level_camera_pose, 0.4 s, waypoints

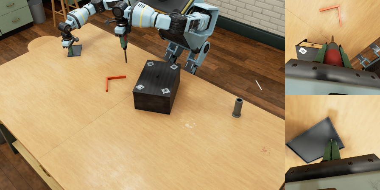R -596 1194 1829, 0 100 0, -22 0 -98, 2. L -157 907 1463, 1 100 0, 33 0 94, 36. Base. Camera 1210, -4 67 74, 100 6 0
R351799707500600500478500402002 L461727616501600500533500594036 B500500500

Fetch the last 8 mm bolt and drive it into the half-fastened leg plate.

R356792703504600495476496403000 L461727616501600500533500594001
